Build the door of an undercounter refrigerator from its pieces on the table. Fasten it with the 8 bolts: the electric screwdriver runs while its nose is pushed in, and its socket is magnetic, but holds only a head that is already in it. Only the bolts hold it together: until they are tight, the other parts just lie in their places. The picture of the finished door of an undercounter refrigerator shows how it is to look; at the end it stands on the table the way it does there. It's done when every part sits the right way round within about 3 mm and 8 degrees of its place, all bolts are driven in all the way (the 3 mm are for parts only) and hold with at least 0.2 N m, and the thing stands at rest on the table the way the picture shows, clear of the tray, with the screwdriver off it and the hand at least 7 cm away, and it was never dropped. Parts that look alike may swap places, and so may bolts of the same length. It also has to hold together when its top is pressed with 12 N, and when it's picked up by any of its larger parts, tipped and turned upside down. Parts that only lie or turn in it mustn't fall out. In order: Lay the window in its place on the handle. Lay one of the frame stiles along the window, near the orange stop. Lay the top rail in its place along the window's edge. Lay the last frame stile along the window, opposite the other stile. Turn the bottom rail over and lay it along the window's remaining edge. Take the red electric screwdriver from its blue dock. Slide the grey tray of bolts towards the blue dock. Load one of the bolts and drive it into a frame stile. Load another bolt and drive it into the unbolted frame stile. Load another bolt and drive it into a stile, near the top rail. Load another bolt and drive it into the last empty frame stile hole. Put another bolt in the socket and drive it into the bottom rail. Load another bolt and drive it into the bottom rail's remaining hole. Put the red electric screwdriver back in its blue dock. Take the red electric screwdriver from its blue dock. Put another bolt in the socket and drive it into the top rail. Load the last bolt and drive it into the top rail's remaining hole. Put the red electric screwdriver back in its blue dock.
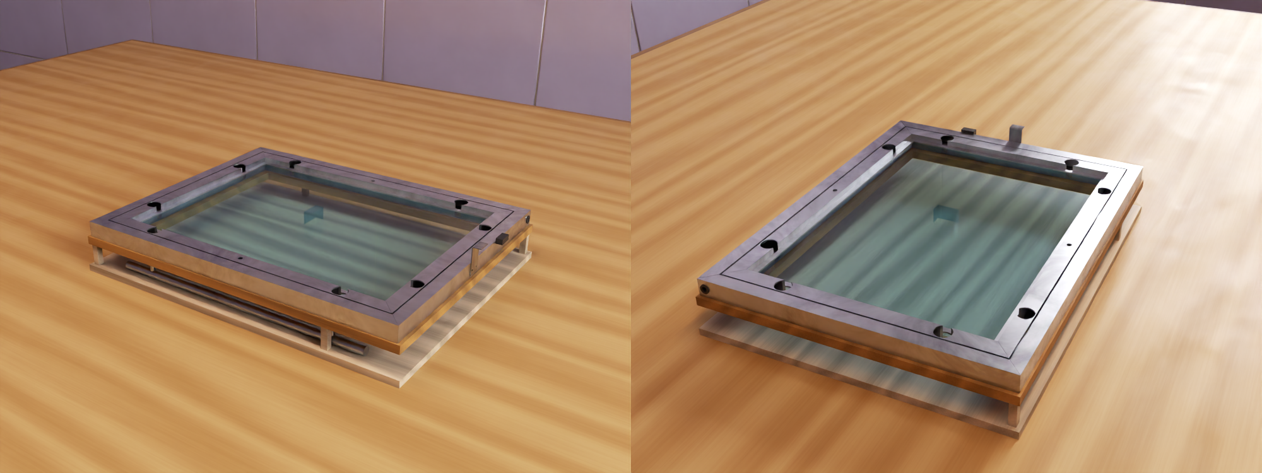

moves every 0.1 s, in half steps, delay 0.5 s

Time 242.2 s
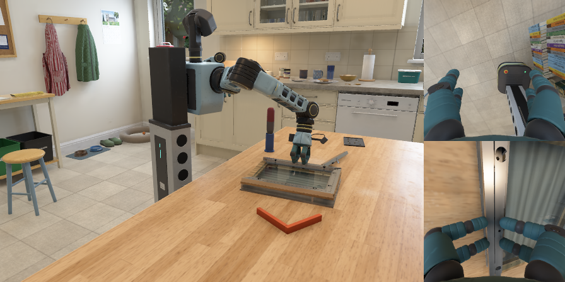C516 R583614544486595472457469415014t519485609i519515607m481515607r481485607e528524535 L510572757499600500562500422112t519566631i519434631m481434631r481566631e441547763

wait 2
R496506497
R497506499
hold
R498508496
hold
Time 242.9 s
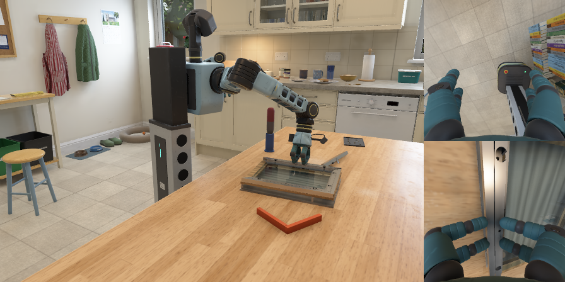C516 R583614544486595472457469415014t519485608i519515607m481515607r481485607e528524535 L510572757499600500562500422112t519566631i519434631m481434631r481566631e441547763

Rr500507497
hold
hold
hold
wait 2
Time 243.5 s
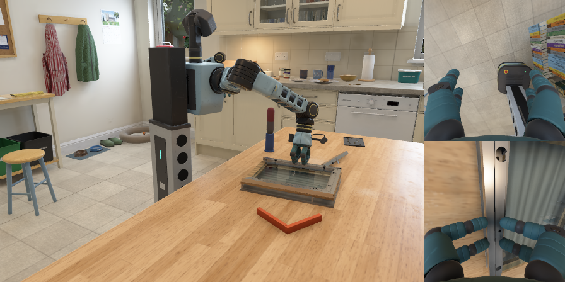C516 R583614544486595472457469415014t519485608i519515607m481515607r481485607e528525535 L510572757499600500562500422112t519566631i519434631m481434631r481566631e441547763

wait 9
Rt500504498
hold
hold
hold
hold
Rr500507498
hold
hold
hold
hold
hold
hold
hold
hold
R498506496
R498502496
R500500496
R500498496
R499498498500500500500
hold
R499500503
R498502501r500507496
R497504499
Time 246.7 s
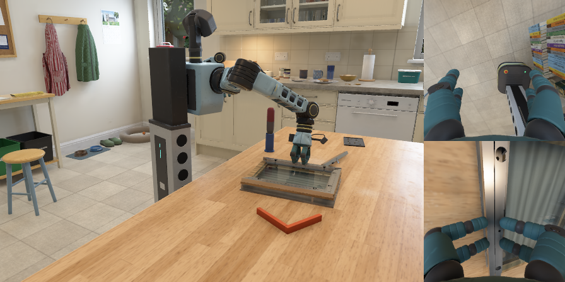C516 R583614544486595472457469415014t519485608i519515607m481515607r481485608e528525535 L510572757499600500562500422112t519566631i519434631m481434631r481566631e441547763

hold
R498504496
R498506496
hold
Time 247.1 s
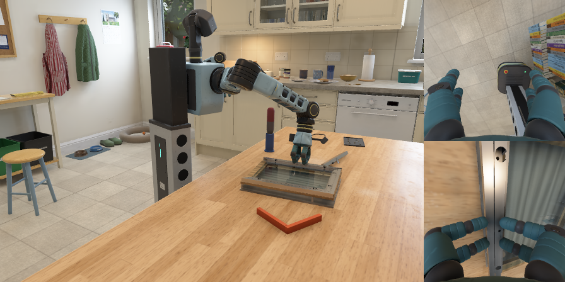C516 R583614543485595472457469415014t519485608i519515607m481515607r481485608e528524535 L510572757499600500562501422112t519566631i519434631m481434631r481566631e441547763

R496506495
hold
R496506495
hold
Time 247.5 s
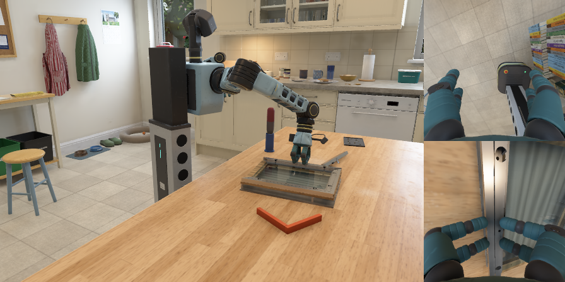C516 R583614543485595472457469415014t519485608i519515607m481515607r481485608e528524535 L510572757499600500562500422112t519566631i519434631m481434631r481566631e441547763

hold
R496506497
R497506499
R497508499
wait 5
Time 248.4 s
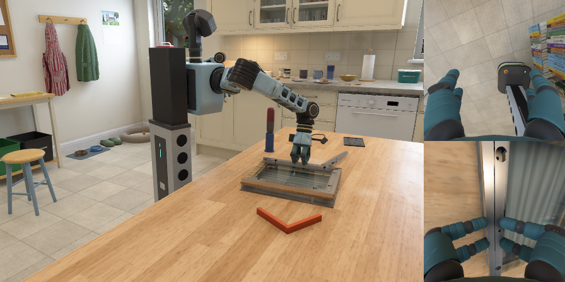C516 R583614543486595472457469415014t519485608i519515607m481515607r481485607e528524535 L510572757499600500562500422112t519566631i519434631m481434631r481566631e441547763

hold
hold
hold
hold
hold
Rr500506498
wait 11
Ri500490492
hold
hold
hold
hold
hold
hold
hold
hold
hold
R496506497
R495502498
R493500499
R496498500
R496498502
R499498503r500507497
R499500503500500500500
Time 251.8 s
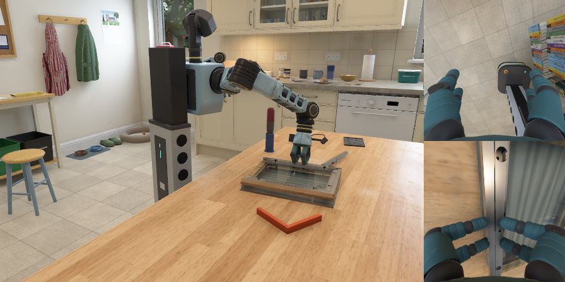C516 R583614543486595472457469415014t519485608i519515607m481515607r481485607e528524535 L510572757499600500562500422112t519566631i519434631m481434631r481566631e441547763

R498502501
R497504499i500491493
hold
R496504497
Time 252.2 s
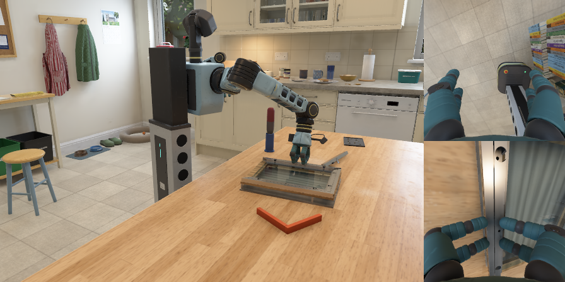C516 R582614543485595472457469415014t519485609i519515607m481515607r481485608e527524535 L510572757499600500562501422112t519566631i519434631m481434631r481566631e441547763

hold
R496506495
hold
R496506495
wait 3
R495506498
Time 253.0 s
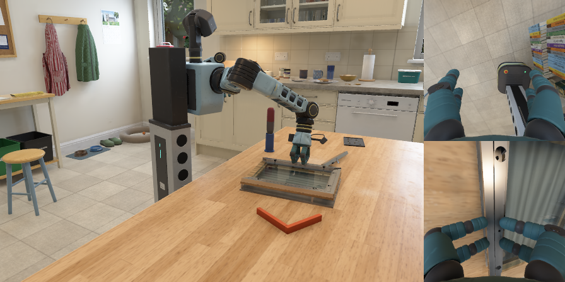C516 R582614544485595472457469415014t519485608i519515607m481515607r481485608e528524535 L510572757499600500562500422112t519566631i519434631m481434631r481566631e441547763

hold
R496508500
R496508497
hold
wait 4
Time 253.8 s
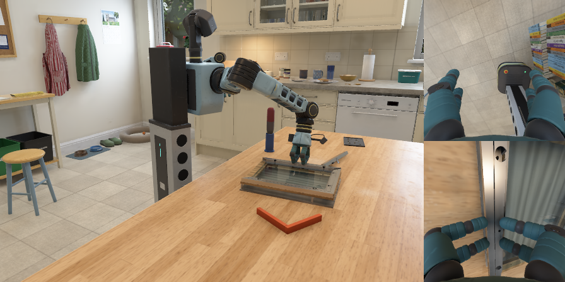C516 R582614544485595473457469415014t519485608i519515607m481515607r481485608e527524535 L510572757499600500562500422112t519566631i519434631m481434631r481566631e441547763

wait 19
Rr500507496
hold
hold
hold
hold
Rr500507497
hold
hold
R496506497
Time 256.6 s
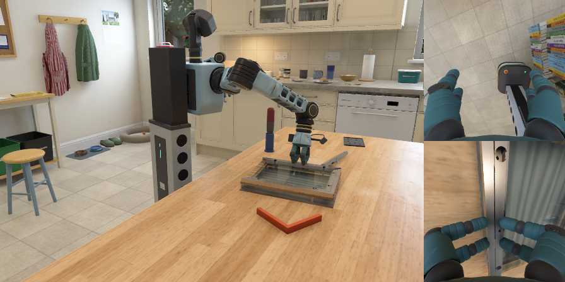C516 R582614544485595473457469415014t519485608i519515607m481515607r481485607e527524535 L510572757499600500562500422112t519566631i519434631m481434631r481566631e441547763

R495504498t500503498i500492494m500492494r500506497
Rt500501500i500497498m500497498r500502499
R496502497t500499500i500501500m500501500r500499500
Rt500497500i500503500m500503500r500497500
R496502497t500495500i500504500m500505500r500495500
Ri500504500m500504500
Ri500503501m500503501r500497501
Rt500498501m500502501r500498501
Ri500502502
Rr500498501
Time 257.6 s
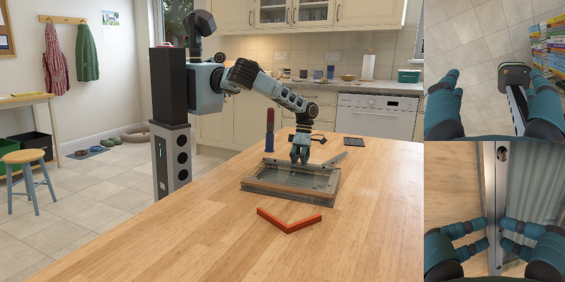C516 R582614543485595472457469415016t519484608i519516607m481516607r481484607e527524535 L510572757499600500562501422112t519566631i519434631m481434631r481566631e441547763

Rm500501501
R498496501r500499501
R497494499
hold
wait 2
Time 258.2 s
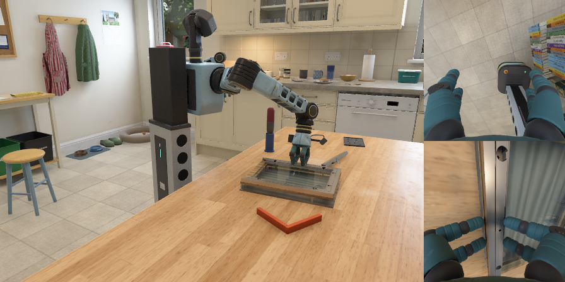C516 R582614543485595472457469415026t519479609i519521609m481521608r481479608e527524535 L510572757499600500562501422112t519566631i519434631m481434631r481566631e441547763

hold
hold
hold
hold
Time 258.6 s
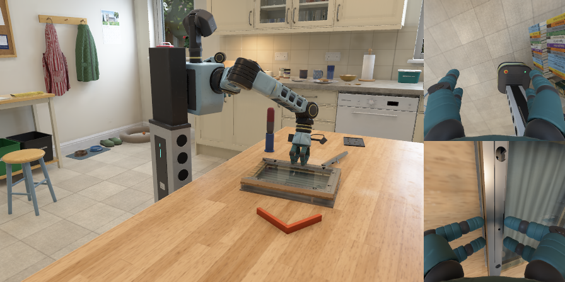C516 R582614543485595472457469415026t519479609i519521609m481521609r481479609e527524535 L510572757499600500562501422112t519566631i519434631m481434631r481566631e441547763

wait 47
R500498500
R502486504
R502470508
R503452512e488498499
R504440513t500496501i500504501m500504501r500496501
R504432513t500493503i500507503m500507503r500493503
R503430512t500494503
R503438510
R500452504e491500500
R499470503i500501501
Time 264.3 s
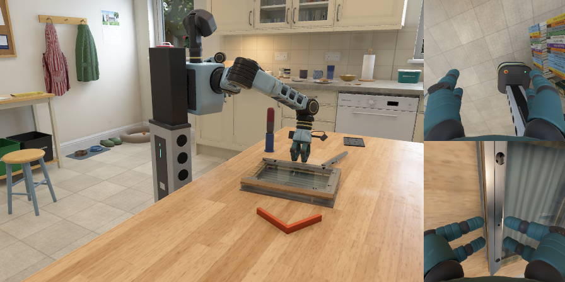C516 R583610544485595472457469415026t519479609i519521609m481521609r481479609e526523535 L510572757499600500562501422112t519566631i519434631m481434631r481566631e441547763

hold
hold
hold
hold
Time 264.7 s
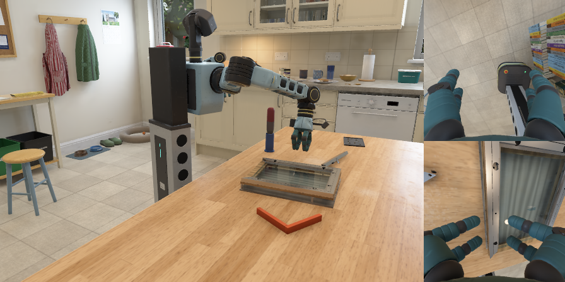C516 R584598546486595472457469415039t519472612i519527612m481527612r481473612e524522535 L510572757499600500562501422112t519566631i519434631m481434631r481566631e441547763

hold
hold
hold
hold
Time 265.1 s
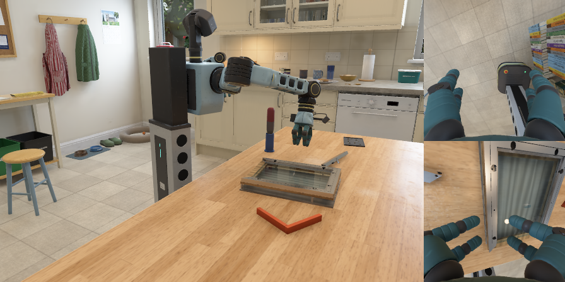C516 R584595547485595472457469415040t519472612i519528612m481528612r481472612e523522535 L510572757499600500562501422112t519566631i519434631m481434631r481566631e441547763

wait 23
R500498500500502500500
R507500505503516496500
R519500511505534493500
R533502522509560487500
R546504531511582481500e530522498
R554506538513600476500
R558506541511608472500
R559506543507610470500e522518500
R557506543505612469500
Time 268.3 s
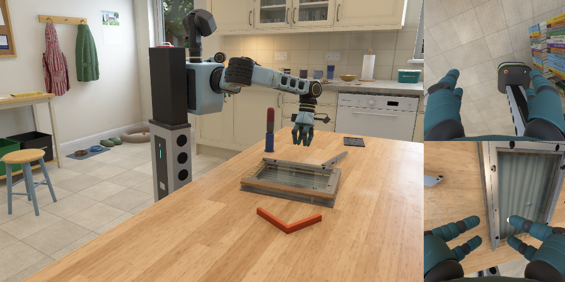C516 R585595548485596475450470419040t519472612i519528612m481528612r481472612e524522535 L510572757499600500562501422112t519566631i519434631m481434631r481566631e441547763

R559506543502612468500
R558506541500610469500e526510503
R558506541498606468500
R553506541495600471500
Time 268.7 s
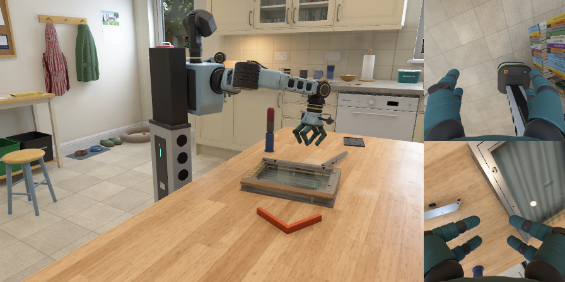C516 R595596554487599489412484456040t519472612i519528612m481528612r481472612e530526535 L511572757499600500562501422112t519566631i519434631m481434631r481566631e441547763

R543506533495582476500
R530502525497558484500
R515500513497532490500
hold
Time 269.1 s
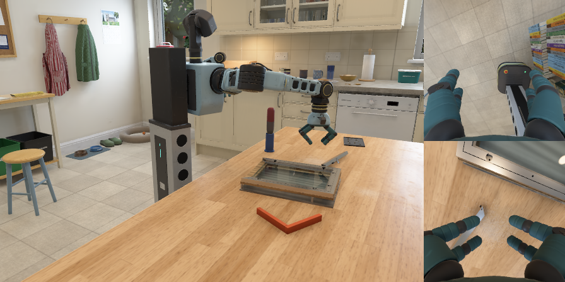C516 R606597561500600495402501520040t519472612i519528612m481528612r481472612e535528536 L510572757499600500562501422112t519566631i519434631m481434631r481566631e441547763

hold
hold
hold
hold
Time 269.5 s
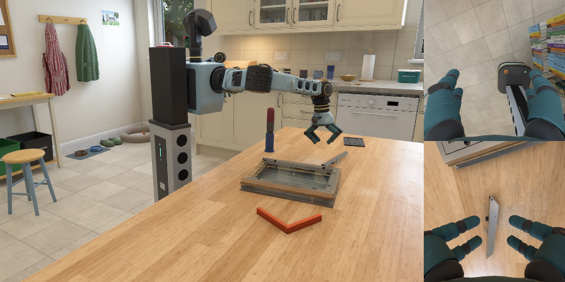C516 R614598567511599489425515565040t519472612i519528612m481528612r481472612e541529537 L510572757499600500562501422112t519566631i519434631m481434631r481566631e441547763

hold
hold
hold
hold
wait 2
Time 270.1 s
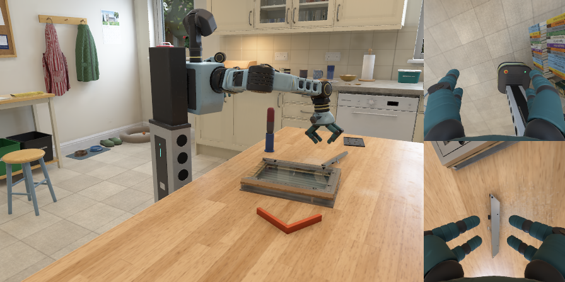C516 R615598567512599488429517569040t519472612i519528612m481528612r481472612e542529538 L510572757499600500562501422112t519566631i519434631m481434631r481566631e441547763

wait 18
R499500503t500503498i500497498m500497498r500503498
R509514509i500497497
R523530520t500503498m500497498r500503498
R541552533t500503498i500497498m500497498r500503498
R553566545502500499500t500501499m500498499r500502499e570530530
R558574550t500506496i500490494m500490494r500510494
R554574547501498497500t500512492i500482488m500482488r500518488
R540564532t500500501i500500501m500501500r500499500
R525550515i500506504
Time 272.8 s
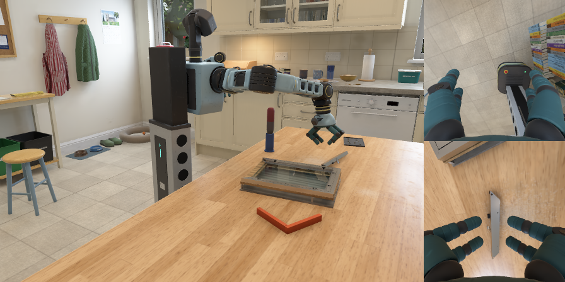C516 R618601570512599488429517569034t519475610i519525610m481525610r481475610e544529538 L510572757499600500562501422112t519566631i519434631m481434631r481566631e441547763

R514538502t500494502i500510506
R508532498
R504522498t500499500
hold
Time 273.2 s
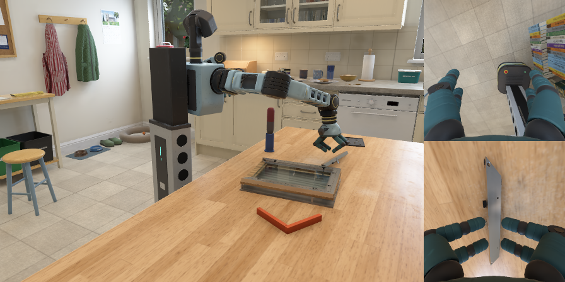C516 R628614577511599489429516569016t519482607i519514603m481514603r481486603e557535544 L511572757499600500562501422112t519566631i519434631m481434631r481566631e441548763

R497502499
hold
R497498499
hold
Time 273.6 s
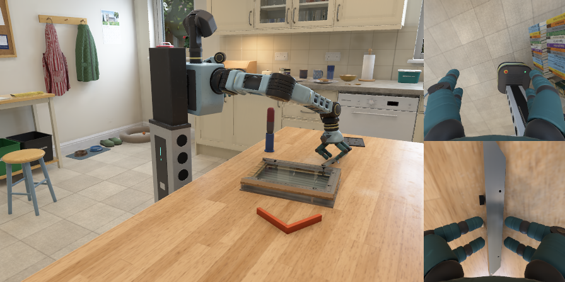C516 R631621578512599489429517568029t519477609i519522609m481523608r481477608e562537548 L510572757499600500562501422112t519566631i519434631m481434631r481566631e441548763

hold
hold
hold
hold
